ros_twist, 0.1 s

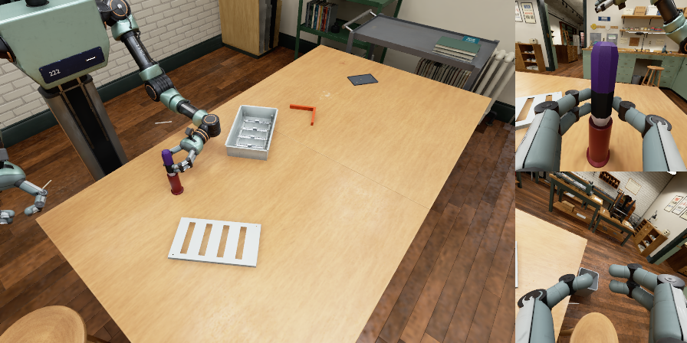R 701 -401 364, 92 -14 -36, 6 -87 49, 20, tips 0 -19 129, 12 18 131, -12 18 131. L 594 17 131, 15 -98 -10, -99 -15 0, 25, tips 0 22 145, 12 -20 147, -12 -20 146. Base. Camera 1317 -348 877, -45 52 -72, 76 65 -1

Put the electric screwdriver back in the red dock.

right_twist: {linear: {x: 0.000, y: 0.000, z: 0.000}, angular: {x: 0.00, y: 0.00, z: 0.00}}
right_gripper: {position: 0.019}
right_thumb: {thumb_x: 0.000, thumb_y: 0.000, thumb_z: 0.000}
right_index: {index_x: 0.000, index_y: 0.000, index_z: 0.000}
right_middle: {middle_x: 0.000, middle_y: 0.000, middle_z: 0.000}
left_twist: {linear: {x: 0.000, y: 0.000, z: 0.000}, angular: {x: 0.00, y: 0.00, z: 0.00}}
left_gripper: {position: 0.027}
left_thumb: {thumb_x: 0.000, thumb_y: 0.020, thumb_z: 0.002}
left_index: {index_x: 0.000, index_y: -0.022, index_z: 0.001}
left_middle: {middle_x: 0.000, middle_y: -0.021, middle_z: 0.001}
cmd_vel: {linear: {x: 0.000, y: 0.000}, angular: {z: 0.00}}
